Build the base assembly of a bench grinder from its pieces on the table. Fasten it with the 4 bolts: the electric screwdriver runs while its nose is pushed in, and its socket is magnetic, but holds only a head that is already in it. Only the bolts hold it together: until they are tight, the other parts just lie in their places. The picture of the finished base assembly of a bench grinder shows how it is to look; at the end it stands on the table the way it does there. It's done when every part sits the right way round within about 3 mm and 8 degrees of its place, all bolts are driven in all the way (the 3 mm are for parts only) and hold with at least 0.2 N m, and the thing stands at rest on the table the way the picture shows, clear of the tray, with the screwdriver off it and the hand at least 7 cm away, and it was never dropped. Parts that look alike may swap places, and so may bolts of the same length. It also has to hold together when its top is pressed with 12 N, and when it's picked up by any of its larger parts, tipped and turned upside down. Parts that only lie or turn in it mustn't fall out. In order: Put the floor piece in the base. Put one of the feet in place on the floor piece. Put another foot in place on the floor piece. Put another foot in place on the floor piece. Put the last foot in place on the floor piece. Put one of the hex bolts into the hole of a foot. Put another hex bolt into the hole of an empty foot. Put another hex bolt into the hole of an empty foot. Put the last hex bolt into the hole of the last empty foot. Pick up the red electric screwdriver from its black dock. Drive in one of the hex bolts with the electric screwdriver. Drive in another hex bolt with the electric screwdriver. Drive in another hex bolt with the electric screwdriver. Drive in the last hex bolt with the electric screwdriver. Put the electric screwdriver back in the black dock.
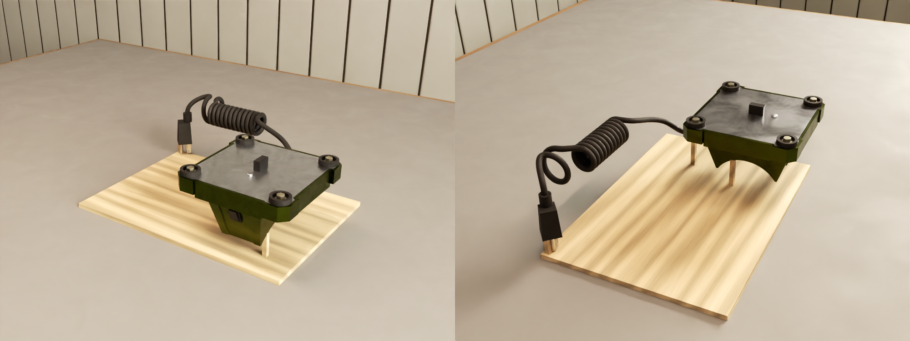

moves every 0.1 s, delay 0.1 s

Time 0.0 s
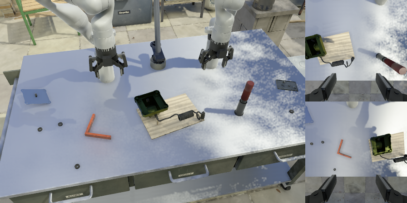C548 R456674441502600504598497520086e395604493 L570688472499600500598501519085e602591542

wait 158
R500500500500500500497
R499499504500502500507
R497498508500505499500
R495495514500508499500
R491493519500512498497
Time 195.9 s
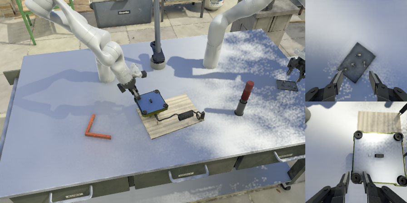C548 R477738476534593515544498410031e396611481 L701751527484598490455501589041e658615543

L490498504503494492478e476484491
L487498502504493490500
L486499504505491488500
L486500503504492489500
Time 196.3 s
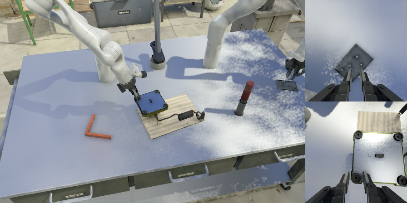C548 R477738476534593515544498410031e397611481 L697750529498600495446503584020e647608538

L489500503504494491500
L493501502503495494500
L496501500502497496500
hold
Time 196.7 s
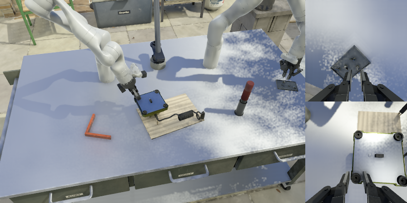C548 R477738476534593515544498410031e396611481 L693751530508600499440506580020e640606535

hold
hold
hold
hold
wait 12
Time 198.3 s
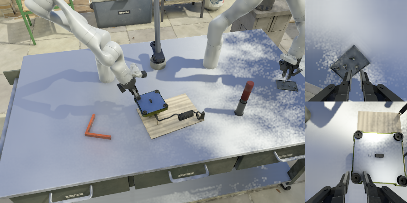C548 R477738476534593515544498410031e396611481 L693751530509600499440506580020e640606535

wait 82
L499501500500500500496
L499505499
L499510499
L499515500
L500516500
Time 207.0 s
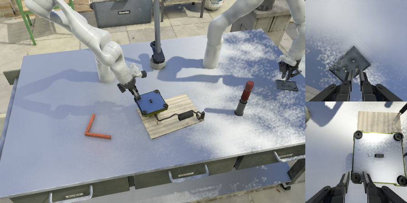C548 R477738476534593515544498410031e396611481 L693755530509600500440506580016e642607534

L500515500
L500513500
L499510500
L500507500
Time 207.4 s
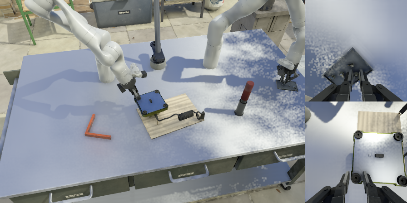C548 R477738476534593515544498410031e396611481 L693760530509600500440506580016e646610533

L500505500
L500503500
hold
hold
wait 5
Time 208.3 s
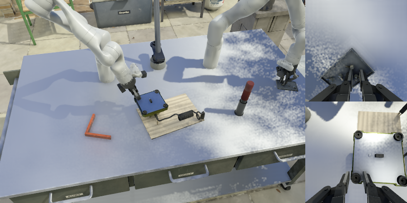C548 R477738476534593515544498410031e396611481 L693761530509600500440505580016e647611533

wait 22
L500501500500500500490
hold
hold
hold
hold
hold
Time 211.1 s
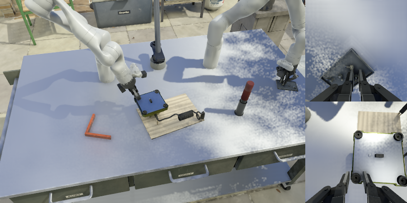C548 R477738476534593515544498410031e396611481 L693761530509600500440505580011e647611533

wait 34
R500498500 L500498500
R500494500 L500494500
R498487499500501500500 L499487500
R494482499e486497513 L496480499
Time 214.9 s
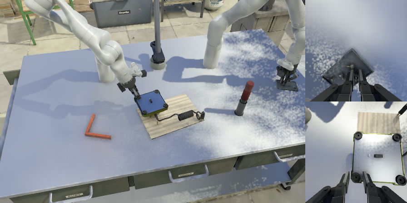C548 R477735476534593514544498410031e395610483 L693759529509600499440506580011e645609533

R487478497500502500500 L489474497499501502500
R480474495500503500500 L481471494498503503500
R472474492500503499500 L470471492497504505500
R465476490501504500500 L460473489496505506500e471481515
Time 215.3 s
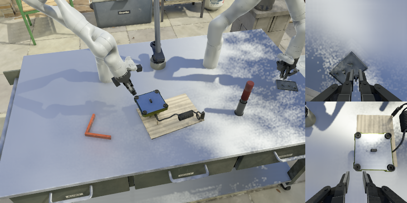C548 R469724474535593512540497409031e386608494 L685747527505600496443506582011e635602539

R460478489501505500500 L456475488495506507500
R457479488501505500500 L455476486495506507500
R455481489501505500500 L453478486496506508500
R453483489501505500500 L450480486496506508500
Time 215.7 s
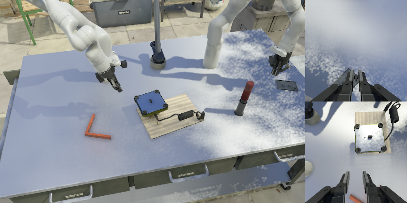C548 R451715470537592510533497406031e374608509 L665737522494599490450506586011e623594546

R452485488501505500500 L450482486496506508500
R451488487501505501500 L449482485495506509500
R451491487501505501500 L449484486496506509500
R451493488501505501500 L448486486496506508500
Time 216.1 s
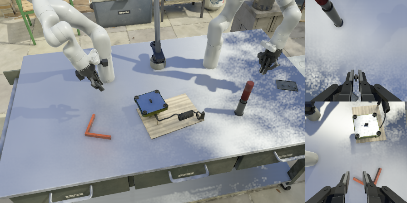C548 R431709465537592507526497404031e365611520 L644729516482597485457506590011e613590554

R455496489500505500500 L448487486496506508500
R462498491500504500500 L449486485496505509500
R470500493501503501500 L449486485496506509500
R480500495501502501500 L449488485496506509500
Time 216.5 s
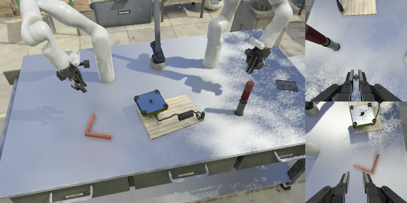C548 R415708462538592506520497402031e360615525 L621724510470594482464506593011e606588558

R489501497 L448490485497506509500
L447491484497506509500
L448491484497506509500
R500500500 L449492486497506509500
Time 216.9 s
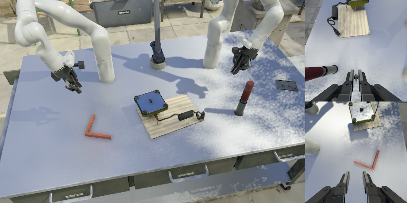C548 R412708461538592506519498402031e359616526 L599719503457588482472506596011e603588559

L448492486497505509500
L448493485497505509500
L448494485497506509500
L448495486497506509500
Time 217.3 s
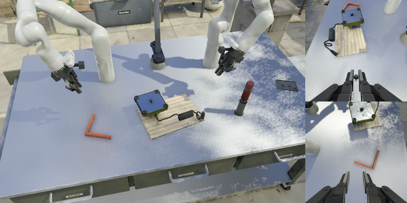C548 R412708461538593506519498402031e359615526 L577716498445582483479506598011e603588557

L447495486498505509500
L448496485498505509500
L449498484498506510500e502506472
L449499484498506510500
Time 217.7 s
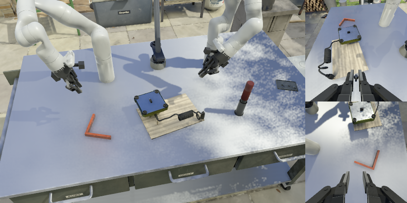C548 R412708461537593506519498402031e359615526 L554715492434574487487506599011e604590548

L448500485499505509500
L447501485499505509500
L448501484499505509500
L449503484499505509500
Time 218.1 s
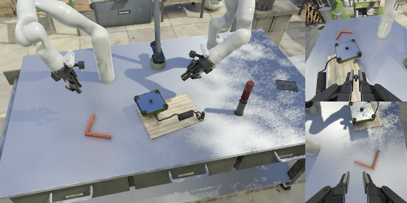C548 R412708461537593506519498402031e359615526 L532714486424565493495505600011e604595533

L448505483499505510500
L448509484499505510500
L451512485500505509500
L454515487500505508500
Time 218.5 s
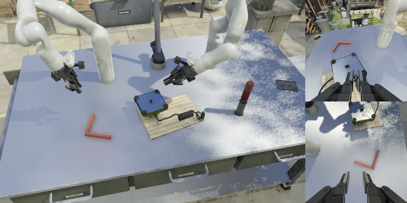C548 R412708461537593506519498402031e359615526 L509717481416554500503505600011e603605513

L461516488500504507500
L468517491500503505500
L478515493500501503500
L486512496500500502500
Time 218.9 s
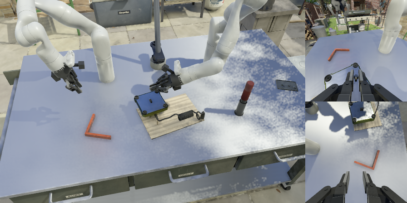C548 R412708461537593506519498402031e359615526 L495723477412547505508505600011e599616499

L494508497
hold
L500501499
hold
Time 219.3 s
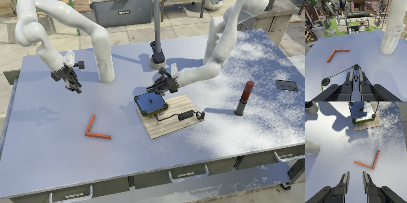C548 R412708461538592506519498402031e359615526 L494725477412547504507505600011e599619496

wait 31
L499500500
L496501500
L490503501
L482504502
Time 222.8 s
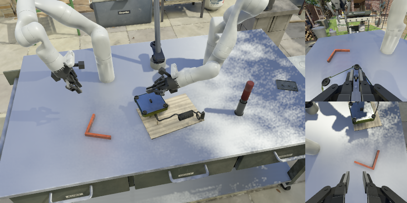C548 R412708461538592506519498402031e359615526 L493725477412547504507505600011e598619496

L475505502501500500500
L472507503
L474510502501499500500
L481510502
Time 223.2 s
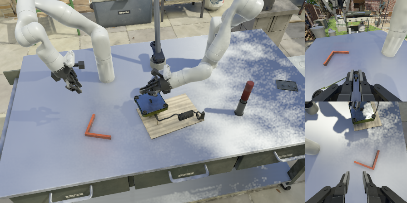C548 R412708461538593506519498402031e359615526 L482728478412547505508504600011e591623492

L489510501
L496507500
L499505500
L500502500
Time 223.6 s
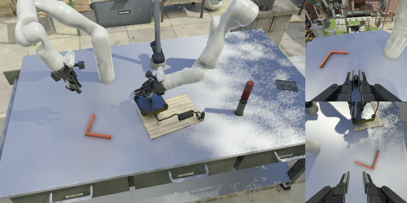C548 R412708461538593506519498402031e359615526 L478732478412546504507504600011e589626490

hold
L500500500
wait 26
L500501500
L500502500
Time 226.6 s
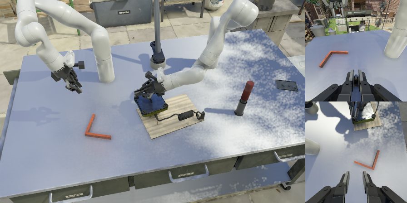C548 R412708461538592506519498402031e359615526 L478732478412546504507504600011e589627489

L500503500
L500503500
L500503500
hold
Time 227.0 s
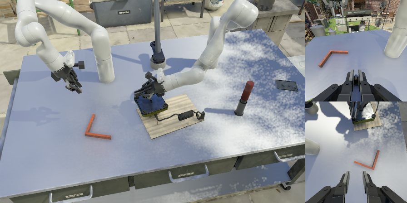C548 R412708461538592506519498402031e359615526 L478733478412546504507504600011e589628489

L500501500
L499501500
hold
L499501501
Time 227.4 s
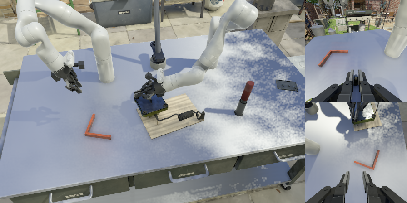C548 R412708461538592506519498402031e359615526 L478734478412546504507504600011e589628488

hold
L500501500
L499501500
hold
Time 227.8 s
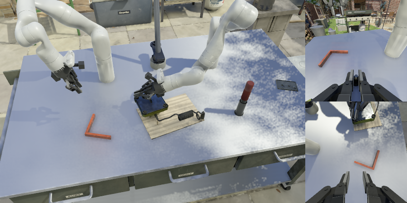C548 R412708461538592506519498402031e359615526 L478734478412546504507504600011e589628488

L500501501
L501501500
hold
L502501499
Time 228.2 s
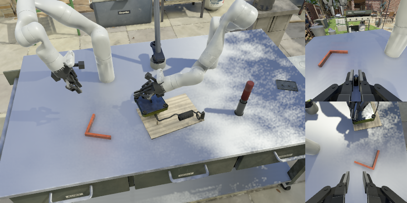C548 R412708461538592506519498402031e359615526 L477734478411546504507504600011e589629488

hold
L501501500
hold
hold
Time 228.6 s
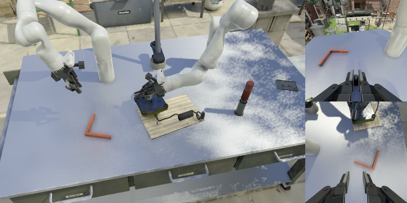C548 R412708461538592506519498402031e359615526 L478735478412546504507504600011e589629488

L499500500
hold
L499501500
L500501500
hold
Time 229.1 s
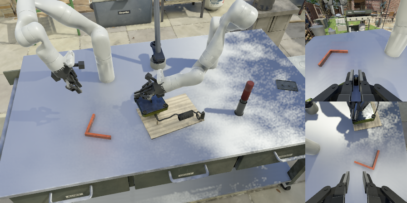C548 R412708461538592506519498402031e359615526 L478735478412547504507504600011e589629488

L501501500
hold
hold
hold
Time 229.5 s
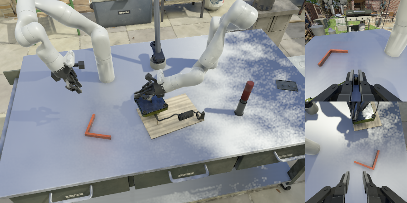C548 R412708461538592506519498402031e359615526 L478735478412546504507504600011e589629488

hold
hold
Le491496504
hold
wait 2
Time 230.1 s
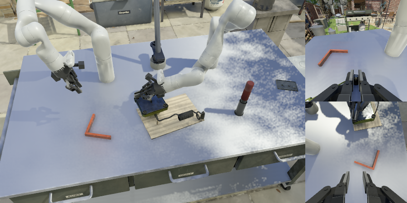C548 R412708461538592506519498402031e359615526 L478735478412546504507504600011e587628488

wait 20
L500500500500500500514
L500500500500500500505
hold
hold
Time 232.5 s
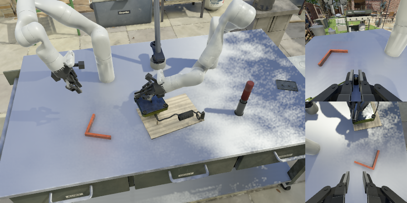C548 R412708461538592506519498402031e359615526 L478735478412546504507504600026e587628488

hold
hold
hold
hold
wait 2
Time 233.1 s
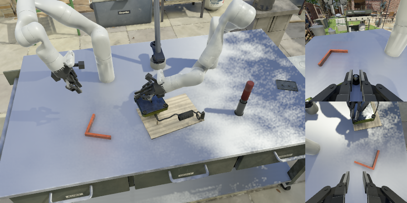C548 R412708461538592506519498402031e359615526 L478735478412546504507504600016e587628488

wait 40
L500500500500500500503
L500497500
L500493500
L504486499500500499495
L509481499500499498500
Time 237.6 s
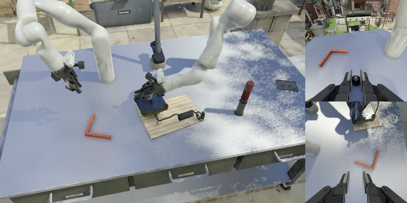C548 R412708461538592506519498402031e359615526 L479732478412547504507504600019e587625490

L519475497500497497500
L528474497500496496500
L536473495500495495500
L541475496500495494500
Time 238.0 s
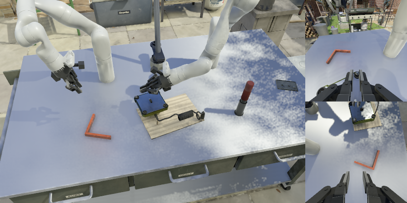C548 R412708461538592506519498402031e359616526 L489722477414552499501504600013e592612503

L546477496500495493500
L549480497501494493500
L549483498501494493500
L549486499501494493500
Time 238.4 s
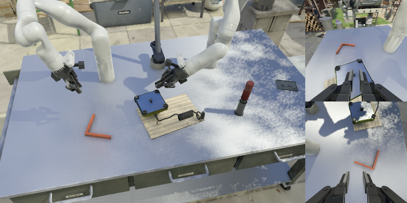C548 R412708461538592506519498402031e359616526 L509713475420560492493504600013e598600521

L551488500501494493500
L553489503502495493500
L553489504502495493500
L553490504502494493500
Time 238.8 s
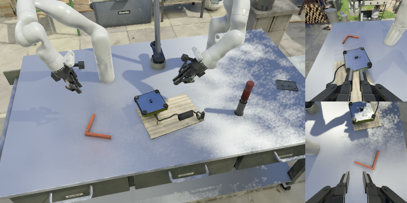C548 R412708461538592506519498402031e359616526 L532708475427567486484503599013e600593536

L552493505502494493500
L553496506502495493500
L553497507502495493500
L553498507502494493500
